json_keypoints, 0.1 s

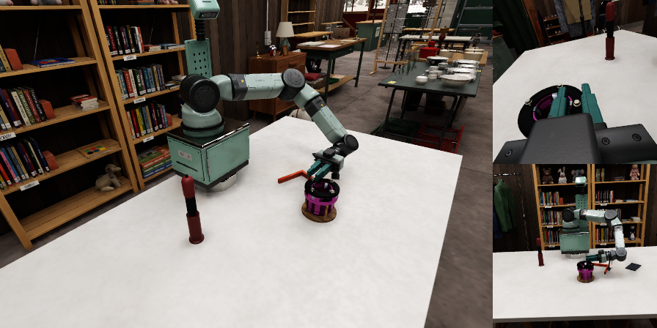R 404 93 130, -9 -99 -12, -100 9 0, 22. Camera 724 -660 628, -55 67 -50, 78 63 -3
{"arm": {"points": [415.0, 211.2, 144.5, 424.6, 90.7, 129.5, 382.9, 94.6, 129.6]}}

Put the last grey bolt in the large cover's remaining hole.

{"arm": {"points": [415.1, 211.0, 144.6, 425.3, 90.4, 129.6, 382.4, 94.5, 129.7]}}
